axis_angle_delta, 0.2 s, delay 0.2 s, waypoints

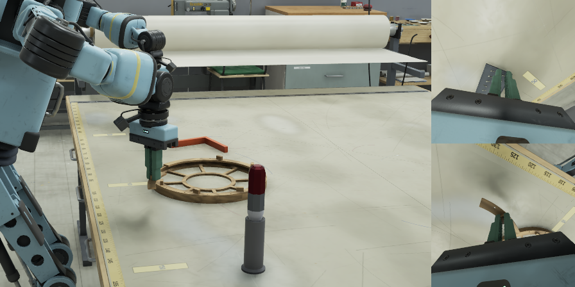R 286 -405 102, 0 -1 -100, -59 81 -1, 7. L 405 335 99, -1 1 -100, -89 -45 0, 9. Base. Camera 29 -1913 620, 25 93 -28, 97 -25 2

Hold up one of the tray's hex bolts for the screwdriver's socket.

right position: 1.0 5.3 -0.2; rotation: 0.13 0.00 0.99 3.4; gripper: 0.0
left position: -0.2 1.6 -0.6; rotation: 0.00 0.00 1.00 17.0; gripper: 1.0
base: 0.0 0.0 0.0
